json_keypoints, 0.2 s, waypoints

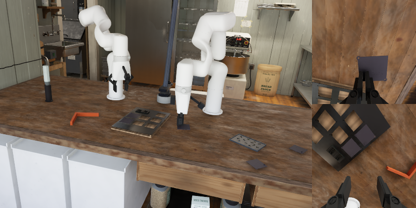R 352 -172 174, 1 1 -100, 70 -72 0, 56. L 489 197 95, 0 0 -100, 98 20 0, 5. Camera 1652 373 604, -91 -24 -35, -27 96 5
{"right": {"points": [351.5, -173.7, 293.8, 325.6, -145.1, 174.0, 378.6, -199.7, 173.7]}, "left": {"points": [488.8, 196.7, 214.9, 501.6, 199.0, 94.9, 476.8, 194.0, 94.9]}}

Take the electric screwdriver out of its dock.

{"right": {"points": [372.8, -252.0, 372.0, 373.6, -213.3, 252.2, 371.1, -289.7, 251.8]}, "left": {"points": [391.8, 85.5, 211.1, 402.0, 85.5, 91.1, 381.8, 86.1, 91.1]}}
